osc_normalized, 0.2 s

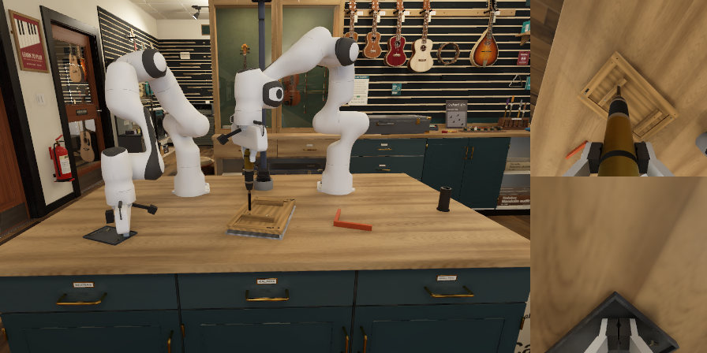R 525 -479 15, 0 0 -100, 93 36 0, 2. L 473 -55 260, 0 -1 -100, -88 -47 0, 31. Camera 1476 -18 463, -97 2 -26, 2 100 -1

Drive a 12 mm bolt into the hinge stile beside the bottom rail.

[0.000, 0.000, 0.000, 0.000, 0.000, 0.000, 0.99, 0.002, 0.005, 0.060, 0.000, 0.000, 0.000, 1.00]
